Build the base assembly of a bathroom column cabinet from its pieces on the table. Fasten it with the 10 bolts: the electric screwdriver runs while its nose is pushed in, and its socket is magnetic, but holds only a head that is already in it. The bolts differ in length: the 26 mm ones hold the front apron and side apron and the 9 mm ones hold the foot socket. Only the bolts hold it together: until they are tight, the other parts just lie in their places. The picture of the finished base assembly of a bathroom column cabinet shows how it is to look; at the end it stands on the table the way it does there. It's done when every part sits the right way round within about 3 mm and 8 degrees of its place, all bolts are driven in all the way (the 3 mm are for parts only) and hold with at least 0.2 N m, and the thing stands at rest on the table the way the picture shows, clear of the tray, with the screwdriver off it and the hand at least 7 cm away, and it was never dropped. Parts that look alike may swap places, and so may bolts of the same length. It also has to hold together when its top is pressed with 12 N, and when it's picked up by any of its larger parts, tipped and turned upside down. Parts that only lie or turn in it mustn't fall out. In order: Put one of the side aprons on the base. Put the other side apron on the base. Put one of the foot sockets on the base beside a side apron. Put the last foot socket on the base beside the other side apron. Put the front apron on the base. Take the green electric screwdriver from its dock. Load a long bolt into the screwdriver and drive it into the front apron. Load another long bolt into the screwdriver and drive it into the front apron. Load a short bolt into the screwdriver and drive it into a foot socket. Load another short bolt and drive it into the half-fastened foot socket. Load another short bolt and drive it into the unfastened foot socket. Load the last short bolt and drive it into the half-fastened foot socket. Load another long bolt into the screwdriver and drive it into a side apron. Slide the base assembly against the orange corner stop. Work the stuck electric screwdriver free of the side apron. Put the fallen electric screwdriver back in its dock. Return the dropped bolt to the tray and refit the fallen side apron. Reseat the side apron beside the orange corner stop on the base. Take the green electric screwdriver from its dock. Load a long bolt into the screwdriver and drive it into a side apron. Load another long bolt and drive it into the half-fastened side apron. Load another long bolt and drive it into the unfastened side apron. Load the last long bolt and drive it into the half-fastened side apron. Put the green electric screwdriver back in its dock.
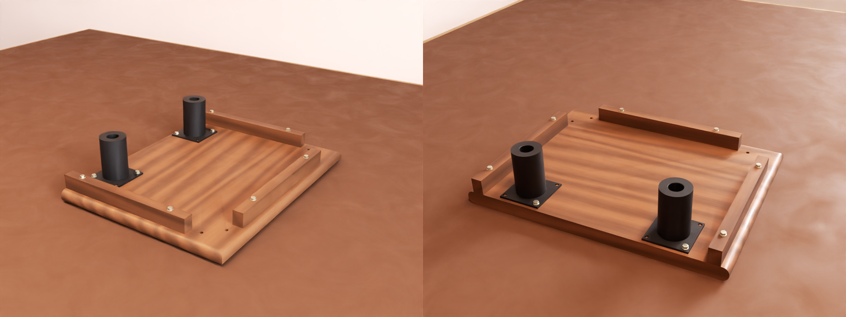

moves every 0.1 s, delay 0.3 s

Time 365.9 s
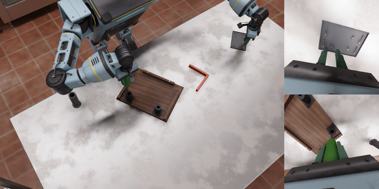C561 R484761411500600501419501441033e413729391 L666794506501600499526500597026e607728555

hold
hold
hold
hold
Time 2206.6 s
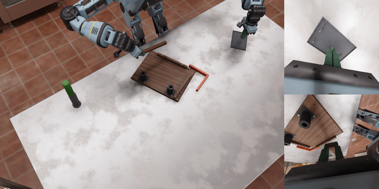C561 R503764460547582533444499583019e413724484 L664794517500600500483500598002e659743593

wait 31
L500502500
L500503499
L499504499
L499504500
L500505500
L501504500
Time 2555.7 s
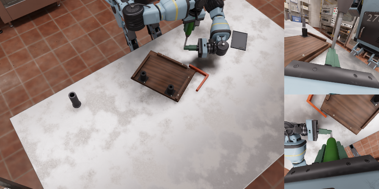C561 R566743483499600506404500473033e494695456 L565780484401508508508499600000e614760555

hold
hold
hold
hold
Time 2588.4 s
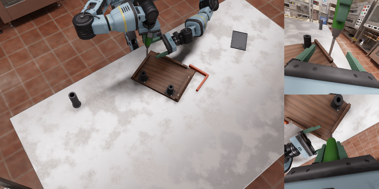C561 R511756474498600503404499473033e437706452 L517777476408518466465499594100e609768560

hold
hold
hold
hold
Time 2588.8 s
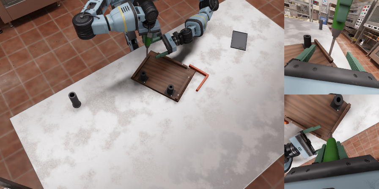C561 R510756474499600503404500473033e437706452 L517777476408518466465499594100e609768560

Re505546499
hold
hold
hold
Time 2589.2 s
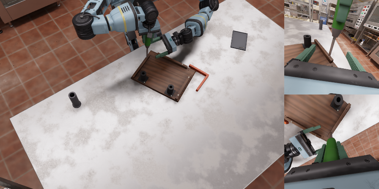C561 R511756474498600502404499473033e438710452 L518777476408518466465500594100e609767560

R500503500
hold
hold
hold
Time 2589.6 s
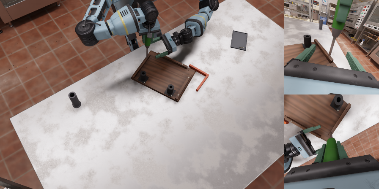C561 R510756474499600503404500473033e438717452 L517777476408518466465499594100e609767561

hold
hold
hold
hold
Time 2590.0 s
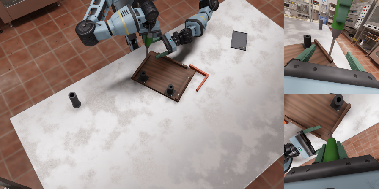C561 R511756474499600503404499473033e439717452 L517777476408518466465499594100e609767561

hold
hold
hold
hold
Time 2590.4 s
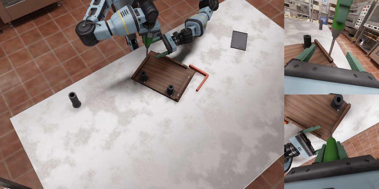C561 R511756474499600503404499473033e439717452 L517777476408518466465499594100e609767561

hold
hold
hold
hold
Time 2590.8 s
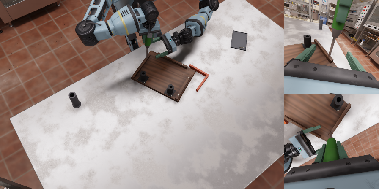C561 R511756474499600503404499473033e439717452 L517777476408518466465499594100e609767561

hold
hold
hold
hold
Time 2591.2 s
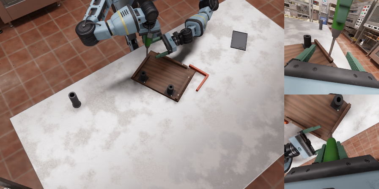C561 R511756474499600503404499473033e439717452 L517777476408518466465499594100e609767561

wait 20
R500503500
R500504500
hold
hold
R499504500
hold
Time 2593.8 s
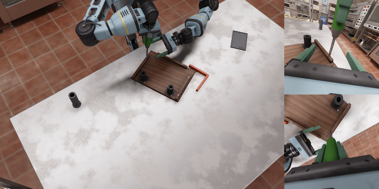C561 R511757474499600503404499473033e439717452 L517777476408518466465499594100e609767561

hold
R500504500
hold
hold
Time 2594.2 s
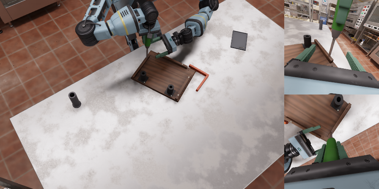C561 R510757474499600503404500473033e438717452 L517777476408518466465499594100e609767561

R500504500
hold
hold
R499504500
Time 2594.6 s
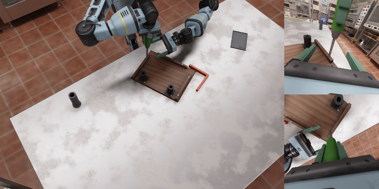C561 R511757474499600503404499473033e438717452 L517777476408518466465499594100e609767561

hold
R500504500
hold
hold
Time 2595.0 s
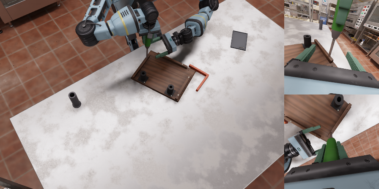C561 R510757474499600503404500473033e438717452 L517777476408518466465499594100e609767561

hold
hold
Re505533502
hold
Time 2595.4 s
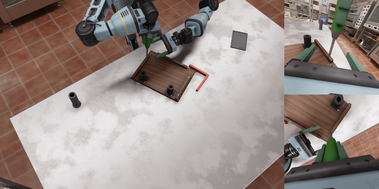C561 R511757474499600503404499473033e438718452 L517777476408518466465499594100e609767561

hold
hold
hold
hold
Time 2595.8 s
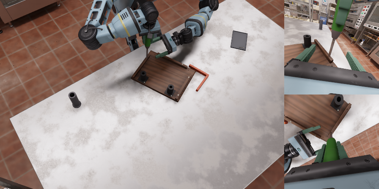C561 R511757474499600503404499473033e440725453 L518777476408518466465499594100e609767561

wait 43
R500499500
R499486500e499483497
R499476500e498472496
R500477501e499477497
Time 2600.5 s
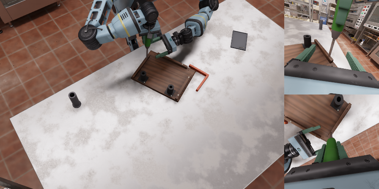C561 R510757474499600503404499473033e440725453 L517777476408518466465499594100e609767561

R501487501
hold
R500498500
hold
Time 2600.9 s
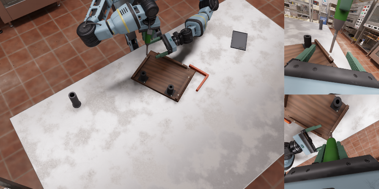C561 R510749474499600503404499473033e441716451 L518777476408518466465500594100e609767561

hold
hold
hold
hold
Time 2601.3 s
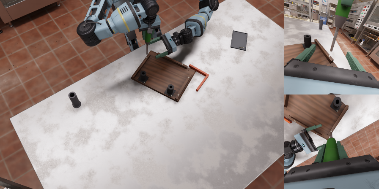C561 R510749474498600503404499473033e441716451 L517777476408518466465499594100e609767561

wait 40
L501500500
L505498502
L511496504
L521491507
L531488510501499500494
L541490510506494500500
L548495509511488500491
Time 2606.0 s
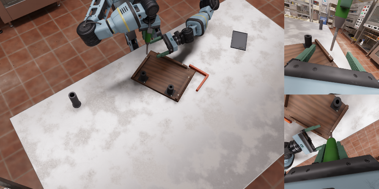C561 R510749474498600503404499473033e441716451 L521776478408518466465499594100e613766563

L551501506515482501500
L551506504519478501491
L548506504519479501500e536462519
Re498497500 L544505503518480501500
